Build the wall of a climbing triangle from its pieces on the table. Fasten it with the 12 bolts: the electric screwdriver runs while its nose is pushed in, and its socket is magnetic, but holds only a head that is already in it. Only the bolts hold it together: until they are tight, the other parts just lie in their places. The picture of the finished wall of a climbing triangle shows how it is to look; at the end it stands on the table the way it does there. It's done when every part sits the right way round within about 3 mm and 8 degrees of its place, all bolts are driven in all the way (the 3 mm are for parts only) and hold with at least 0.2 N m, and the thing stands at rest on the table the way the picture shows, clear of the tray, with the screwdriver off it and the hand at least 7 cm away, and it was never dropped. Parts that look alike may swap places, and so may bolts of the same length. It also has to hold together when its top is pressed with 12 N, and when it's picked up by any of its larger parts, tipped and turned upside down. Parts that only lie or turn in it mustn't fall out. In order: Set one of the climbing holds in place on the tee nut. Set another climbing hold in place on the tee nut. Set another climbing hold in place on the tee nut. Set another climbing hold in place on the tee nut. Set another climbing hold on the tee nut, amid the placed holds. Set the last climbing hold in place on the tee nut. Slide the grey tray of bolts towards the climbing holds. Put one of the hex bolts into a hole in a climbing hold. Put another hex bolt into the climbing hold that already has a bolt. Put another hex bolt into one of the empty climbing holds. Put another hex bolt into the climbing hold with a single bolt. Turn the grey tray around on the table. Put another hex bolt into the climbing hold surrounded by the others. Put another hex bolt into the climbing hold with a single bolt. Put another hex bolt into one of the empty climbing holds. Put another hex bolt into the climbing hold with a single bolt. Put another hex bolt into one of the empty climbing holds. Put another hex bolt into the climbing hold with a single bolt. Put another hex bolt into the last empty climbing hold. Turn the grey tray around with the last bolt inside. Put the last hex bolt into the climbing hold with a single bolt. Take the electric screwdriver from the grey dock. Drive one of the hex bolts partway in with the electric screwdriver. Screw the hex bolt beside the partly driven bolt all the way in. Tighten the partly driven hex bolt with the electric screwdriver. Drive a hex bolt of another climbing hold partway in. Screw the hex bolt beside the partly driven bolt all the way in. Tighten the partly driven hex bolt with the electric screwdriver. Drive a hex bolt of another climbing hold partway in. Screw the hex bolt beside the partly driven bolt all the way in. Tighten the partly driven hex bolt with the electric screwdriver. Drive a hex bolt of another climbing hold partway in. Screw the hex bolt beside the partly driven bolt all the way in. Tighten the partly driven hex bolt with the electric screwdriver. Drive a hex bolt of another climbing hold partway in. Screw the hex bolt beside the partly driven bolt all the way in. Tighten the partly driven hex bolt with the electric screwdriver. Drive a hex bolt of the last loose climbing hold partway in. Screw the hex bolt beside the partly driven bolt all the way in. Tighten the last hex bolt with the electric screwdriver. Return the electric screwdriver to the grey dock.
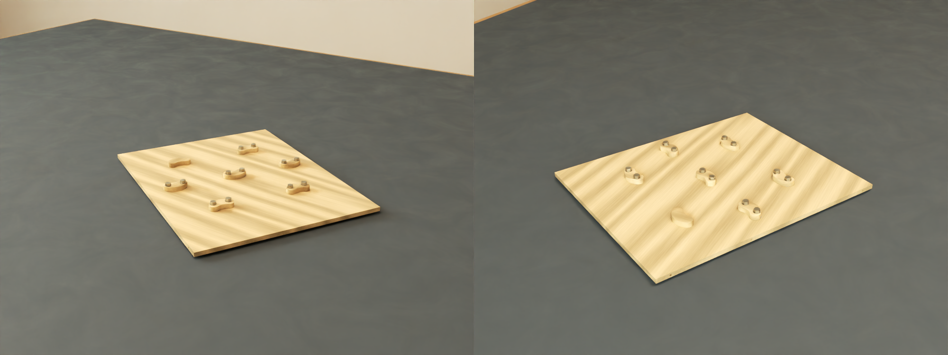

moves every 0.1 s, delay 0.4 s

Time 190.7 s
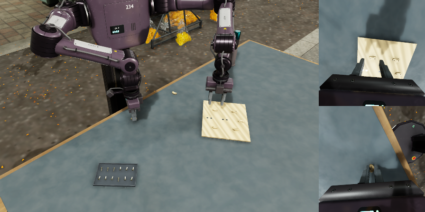C540 R469692460501600501473499596013e402593448 L562684474497600498599503485044e572593546

R511486501507492481500 L467489495492500519500
R511487502508491479500 L465488496492499519500
R512486502507491478500 L466486495491499520500
R512487502506491477500 L466485494491500520500
R512487502505491477500 L465486494491500520500e502509512
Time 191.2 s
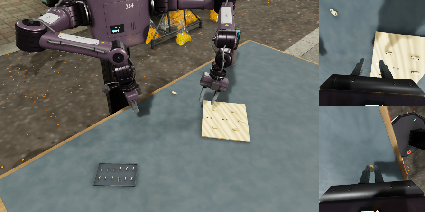C540 R472682461519598509464499593013e392589449 L549680472472595487595525484044e574595552

R511486502504492476500e474512510 L464487494491499520500
R510485502504492476500 L465487495491499520500e501513510
R510484501503493476500 L465487495491500520500
R510487502503494476500 L465489496492500520500
R510485502502495475500 L466485494491499520500
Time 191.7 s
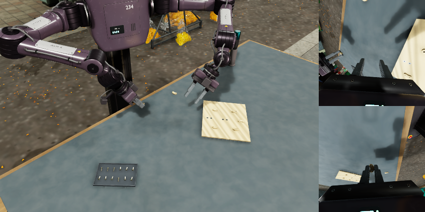C540 R479675462554580526449506586013e371597453 L530673468440575472580555478044e576600561

R509485502502495475500 L466486495491499520500
R509483501502496475500 L468485497491500520500
R509483500501497475500 L471484497492500520500
R508484500501498476500 L474485497492500518500
R506485501501498478500 L477487498493500515500
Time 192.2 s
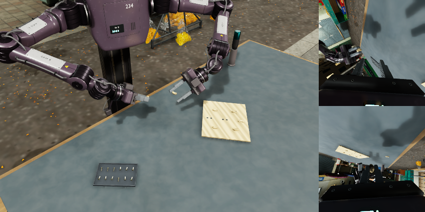C540 R485667462580547538446527580013e361604459 L511666465418543462555577467044e576608566

R505488501500499482500 L481489499495499513500
R503492501500500488500e507510498 L485492499496499509500
R502495501500500493500 L490496500497500505500e498506495
L496497501499500503500
L499499501
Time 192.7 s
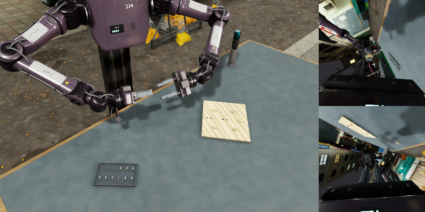C540 R490658462590509543458547578013e361614461 L497658463409509459528585456044e573619565

R499500501
hold
hold
hold
hold
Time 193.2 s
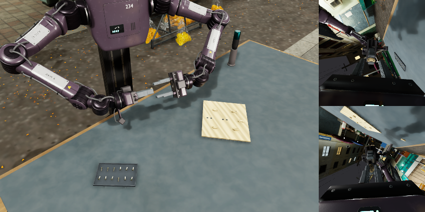C540 R491657462590500543463550578013e362617460 L493657463409500458522586453044e572622564

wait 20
L497499500
L493499499
L492499498499500500500
L492498498
L495498499
hold
hold
L499500501500500501497
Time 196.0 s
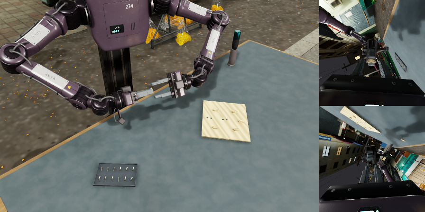C540 R491657462590501543463550578013e362617460 L491657462409500458522585453044e572623563

hold
L499499501500500500500
L500499501
L500499501500500500497
hold
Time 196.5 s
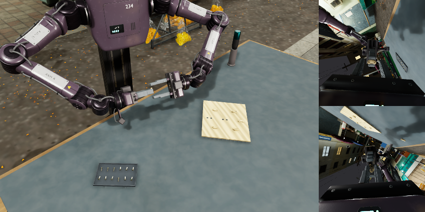C540 R491657462590501543463550578013e362617460 L490657461409499458521586453044e572623563

L500499501500500500497
hold
L499500501500500500497
hold
L500499501500500500497
